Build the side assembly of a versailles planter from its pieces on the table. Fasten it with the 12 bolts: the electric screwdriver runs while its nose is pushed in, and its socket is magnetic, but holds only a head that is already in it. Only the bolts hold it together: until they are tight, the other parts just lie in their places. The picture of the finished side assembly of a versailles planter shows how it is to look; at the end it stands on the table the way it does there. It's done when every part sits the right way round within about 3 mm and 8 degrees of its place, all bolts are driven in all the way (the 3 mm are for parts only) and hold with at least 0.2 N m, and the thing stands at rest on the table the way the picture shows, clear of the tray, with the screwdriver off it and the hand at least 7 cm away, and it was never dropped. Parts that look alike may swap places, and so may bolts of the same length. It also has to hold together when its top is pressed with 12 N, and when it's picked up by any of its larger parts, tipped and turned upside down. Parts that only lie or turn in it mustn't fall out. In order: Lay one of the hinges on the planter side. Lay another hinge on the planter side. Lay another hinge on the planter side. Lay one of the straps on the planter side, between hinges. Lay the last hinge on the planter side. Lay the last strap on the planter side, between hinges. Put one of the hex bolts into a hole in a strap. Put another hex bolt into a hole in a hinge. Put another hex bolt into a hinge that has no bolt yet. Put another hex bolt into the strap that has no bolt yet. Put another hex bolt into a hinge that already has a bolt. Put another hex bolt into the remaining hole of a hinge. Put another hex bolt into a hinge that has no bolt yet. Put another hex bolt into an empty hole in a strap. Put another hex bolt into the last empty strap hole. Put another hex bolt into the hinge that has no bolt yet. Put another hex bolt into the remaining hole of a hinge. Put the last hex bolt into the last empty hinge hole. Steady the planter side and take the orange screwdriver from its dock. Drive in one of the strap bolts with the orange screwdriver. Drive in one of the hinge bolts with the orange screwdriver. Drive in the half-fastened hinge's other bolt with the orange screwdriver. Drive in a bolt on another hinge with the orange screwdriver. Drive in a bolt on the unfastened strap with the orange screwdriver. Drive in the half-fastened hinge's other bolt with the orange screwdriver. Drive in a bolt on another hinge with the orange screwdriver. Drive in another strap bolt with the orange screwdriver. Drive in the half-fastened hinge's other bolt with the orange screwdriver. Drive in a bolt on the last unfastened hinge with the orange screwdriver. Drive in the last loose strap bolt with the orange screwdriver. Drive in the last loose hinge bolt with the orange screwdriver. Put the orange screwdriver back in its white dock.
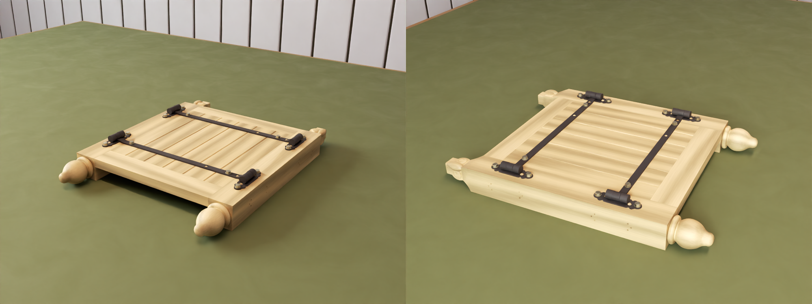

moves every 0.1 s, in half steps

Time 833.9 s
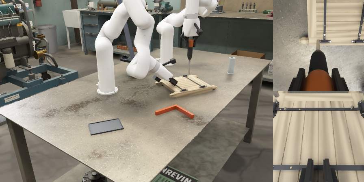C523 R554635599570566527536500407014e502524604 L583589635500600498406499465037e616536737

hold
hold
hold
hold
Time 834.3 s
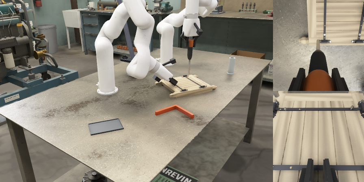C523 R554635599570566527536500407014e502524604 L583589635500600498406499465037e616536737

hold
hold
hold
hold
hold
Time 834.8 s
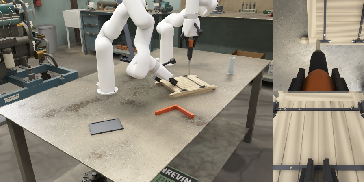C523 R554635599570566527536500407014e502524604 L583589635500600498406499465037e616536737

hold
hold
hold
hold
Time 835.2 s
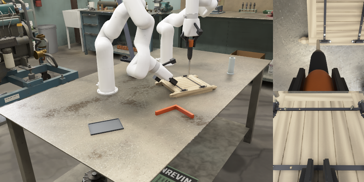C523 R554635599570566527536500407014e502524604 L583589635500600498406499465037e616536737

hold
hold
hold
hold
hold
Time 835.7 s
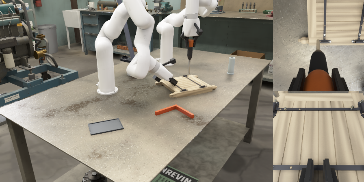C523 R554635599570566527536500407014e502524604 L583589635500600498406499465037e616536737

hold
L498500504
L496504508
L496506508
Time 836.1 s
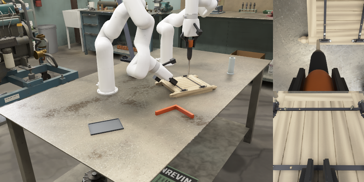C523 R554635599570566527536500407014e502524604 L582590636500600498406499465037e616536738

L496506508
L498506506
L500506502
L500504500
